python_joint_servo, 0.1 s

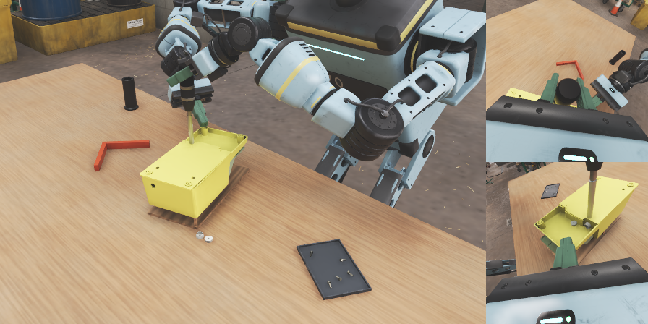R joints 128 77 -111 125 -48 25 121, 454 -191 127, 29 83 -48, 95 -32 1, 0. L joints 108 5 -59 94 -118 65 16, 545 -164 276, 35 -75 -55, -90 -43 1, 33. Torso joints 334. Base. Camera 1160 668 656, -61 -61 -51, -71 70 0
right.servo_j([2.226, 1.340, -1.944, 2.182, -0.842, 0.442, 2.115])
right.gripper.move(0.000)
left.servo_j([1.893, 0.089, -1.024, 1.642, -2.064, 1.142, 0.282])
left.gripper.move(0.033)
torso.move(0.334)
base.move(0.000, 0.000, 0.000)

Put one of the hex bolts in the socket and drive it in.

right.servo_j([2.227, 1.323, -1.971, 2.171, -0.880, 0.445, 2.146])
left.servo_j([1.884, 0.098, -1.020, 1.653, -2.070, 1.133, 0.283])
left.gripper.move(0.001)
